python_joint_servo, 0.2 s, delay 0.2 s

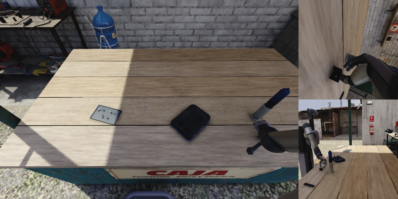R joints 147 48 -33 110 -3 38 -74, 396 -537 40, 0 -69 -72, 100 1 -1, 20, tips 13 23 104, 20 55 105, 5 56 106, -9 34 55. Torso joints 697. Base. Head 0 50. Camera 127 -3 605, 64 0 -77, 0 -100 0
arm.servo_j([2.570, 0.835, -0.568, 1.926, -0.046, 0.661, -1.294])
arm.gripper.move(0.020)
arm.move_thumb(0.013, 0.023, 0.104)
arm.move_index(0.020, 0.055, 0.105)
arm.move_middle(0.005, 0.056, 0.106)
arm.move_ring(-0.009, 0.034, 0.055)
torso.move(0.697)
base.move(0.000, 0.000, 0.000)
head.move(-0.001, 0.871)

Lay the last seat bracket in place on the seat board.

arm.servo_j([2.498, 0.887, -0.519, 1.894, -0.065, 0.696, -1.297])
arm.move_index(0.020, 0.056, 0.105)
arm.move_ring(-0.009, 0.034, 0.056)
